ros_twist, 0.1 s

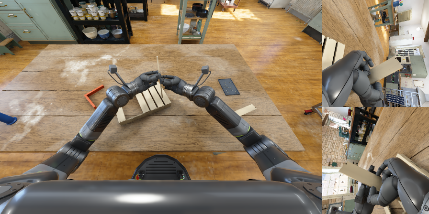R 492 10 958, 9 99 14, 88 -1 -48, 20, tips 17 22 107, 17 69 108, 6 45 63, -11 43 56, -22 42 51. L 506 -1 980, 19 -96 22, -87 -6 48, 29, tips 16 -16 107, 16 -77 108, 6 -43 74, -10 -41 66, -22 -39 59. Base. Head 0 53. Camera 105 0 1321, 53 0 -85, 0 -100 0

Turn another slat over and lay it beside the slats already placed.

right_twist: {linear: {x: 0.000, y: 0.000, z: 0.000}, angular: {x: 0.00, y: 0.00, z: 0.00}}
right_gripper: {position: 0.005}
right_thumb: {thumb_x: 0.000, thumb_y: 0.000, thumb_z: 0.000}
right_index: {index_x: 0.000, index_y: 0.000, index_z: 0.000}
right_middle: {middle_x: 0.000, middle_y: 0.000, middle_z: 0.000}
right_ring: {ring_x: 0.000, ring_y: 0.000, ring_z: 0.000}
right_little: {little_x: 0.000, little_y: 0.000, little_z: 0.000}
left_twist: {linear: {x: 0.000, y: 0.000, z: 0.000}, angular: {x: 0.00, y: 0.00, z: 0.00}}
left_gripper: {position: 0.022}
left_thumb: {thumb_x: 0.005, thumb_y: -0.051, thumb_z: -0.005}
left_index: {index_x: 0.000, index_y: 0.026, index_z: 0.000}
left_middle: {middle_x: 0.000, middle_y: 0.000, middle_z: 0.000}
left_ring: {ring_x: 0.000, ring_y: 0.000, ring_z: 0.000}
left_little: {little_x: 0.000, little_y: 0.000, little_z: 0.000}
cmd_vel: {linear: {x: 0.000, y: 0.000}, angular: {z: 0.00}}
head: {pan: 0.00, tilt: 0.00}
